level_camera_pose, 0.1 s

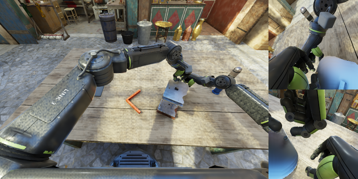R 312 474 438, -43 90 13, -19 -22 96, 9, tips 15 30 124, 15 64 126, 7 43 75, -10 41 66, -22 39 60. L 261 389 395, 5 100 1, -94 5 -33, 4, tips 18 -33 107, 18 -61 108, 6 -44 74, -10 -40 66, -21 -39 60. Base. Head 0 50. Camera 557, 0 77 64, 100 0 0
R578618360457590513481478596009t500500500i500500500m500500500r500500500l500500500 L565597349505600501406505467004t500500500i500500500m500500500r500500500l500500500 B500500500 E500500

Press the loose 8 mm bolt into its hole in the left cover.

L565599349505600501406505466004i500500501l500500499
